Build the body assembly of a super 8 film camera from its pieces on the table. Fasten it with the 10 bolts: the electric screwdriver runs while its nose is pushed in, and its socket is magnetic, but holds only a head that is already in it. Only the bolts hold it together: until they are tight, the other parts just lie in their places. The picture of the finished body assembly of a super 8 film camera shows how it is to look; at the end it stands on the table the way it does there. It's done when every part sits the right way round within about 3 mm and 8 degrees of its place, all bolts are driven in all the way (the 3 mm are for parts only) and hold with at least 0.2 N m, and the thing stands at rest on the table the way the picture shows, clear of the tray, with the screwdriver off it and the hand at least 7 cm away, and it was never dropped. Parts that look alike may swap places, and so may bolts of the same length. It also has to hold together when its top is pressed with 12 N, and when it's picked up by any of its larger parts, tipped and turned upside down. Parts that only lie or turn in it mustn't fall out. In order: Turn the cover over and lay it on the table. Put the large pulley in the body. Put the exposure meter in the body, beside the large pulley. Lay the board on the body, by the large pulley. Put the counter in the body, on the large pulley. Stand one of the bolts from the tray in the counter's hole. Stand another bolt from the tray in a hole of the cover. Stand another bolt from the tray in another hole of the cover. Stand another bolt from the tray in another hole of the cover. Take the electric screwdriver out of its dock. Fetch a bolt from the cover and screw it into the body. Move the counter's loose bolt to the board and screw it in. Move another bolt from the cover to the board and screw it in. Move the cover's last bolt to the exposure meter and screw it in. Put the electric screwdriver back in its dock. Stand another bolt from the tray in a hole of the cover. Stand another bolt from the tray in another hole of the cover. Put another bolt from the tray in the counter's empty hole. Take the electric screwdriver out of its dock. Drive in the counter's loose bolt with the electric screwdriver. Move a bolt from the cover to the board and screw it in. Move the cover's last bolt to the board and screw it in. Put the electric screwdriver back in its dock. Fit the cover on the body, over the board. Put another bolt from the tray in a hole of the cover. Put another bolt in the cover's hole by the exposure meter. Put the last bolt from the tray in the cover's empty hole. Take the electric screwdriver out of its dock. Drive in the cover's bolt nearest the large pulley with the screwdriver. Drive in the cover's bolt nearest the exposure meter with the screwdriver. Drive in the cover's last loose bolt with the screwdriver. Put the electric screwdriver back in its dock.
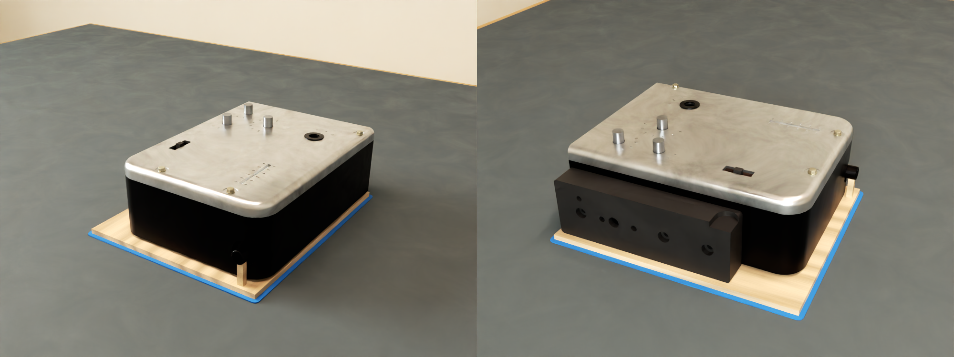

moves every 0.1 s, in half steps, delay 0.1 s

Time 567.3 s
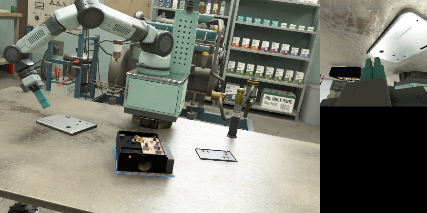C515 R400608579555582484509514599006e432510586

R454544574519554501500
R462542566517548501500
R472536551511536500500
R481532535508524501500
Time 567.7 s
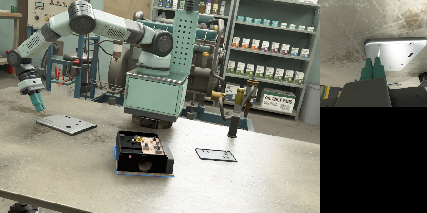C515 R392616592548584476541503591006e426517593

R489522517504512502500
R495514507
R500506500
hold
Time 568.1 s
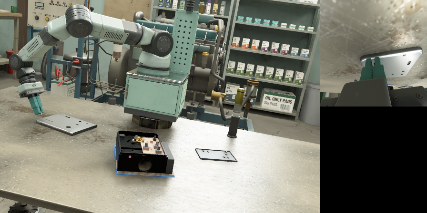C515 R390621596546585474548501588006e424519595

hold
R500500500
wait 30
R503502499
R503506497
R506506496
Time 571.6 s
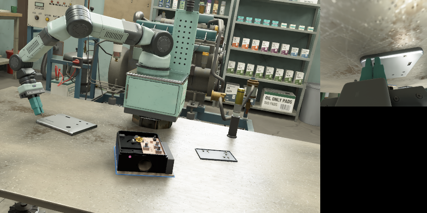C515 R391621596546585474548501588006e425520594

R506506496
R506506496
R505508498
R503506499
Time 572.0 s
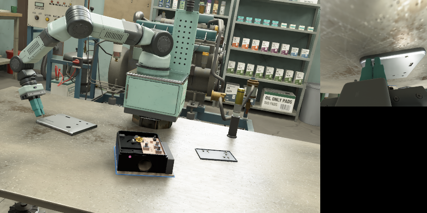C515 R392623595546585474548501588006e425520594

R500506500
R500506500
R500506500
R500506500
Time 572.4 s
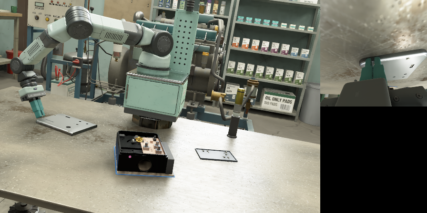C515 R392624595546585474548501588006e425521594

hold
hold
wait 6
R500500500501500498515
R500500500501500498504
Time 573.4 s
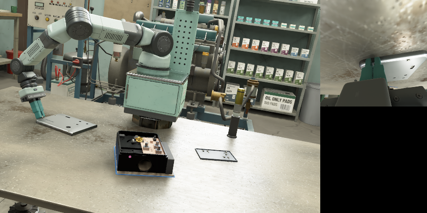C515 R392624595546585474548501588006e425521594

hold
hold
hold
hold
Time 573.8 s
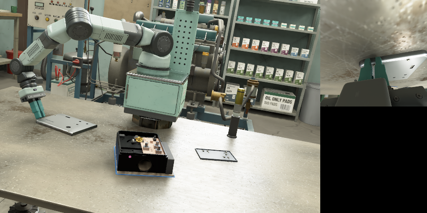C515 R392624595547585474548500588010e425522594

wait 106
R500498500
R500494500
R498484499
R498474499
R502462494499496502504
